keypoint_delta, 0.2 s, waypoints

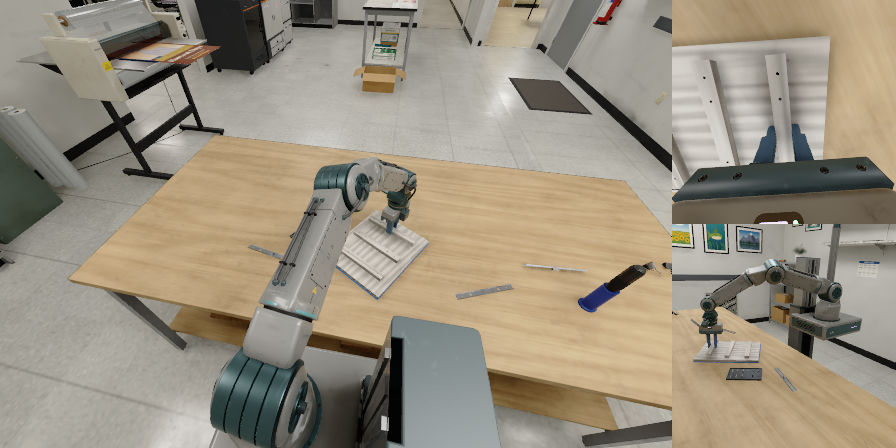R 208 747 680, 0 100 -1, 66 1 75, 21. Base. Head -80 47. Camera 786, 0 73 68, 100 0 0

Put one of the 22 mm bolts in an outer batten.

R501491501514501516486500485 B500500500
